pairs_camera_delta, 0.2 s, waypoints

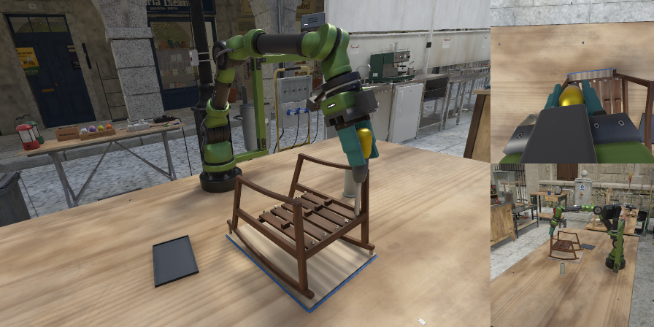R 225 -14 476, 32 95 5, -78 29 -56, 39. Camera 416, -9 -93 -35

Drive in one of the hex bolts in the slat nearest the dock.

position x=+1 y=+6 z=+2 rotation rx=+0.2 ry=+0.0 rz=+0.0 grip=-10
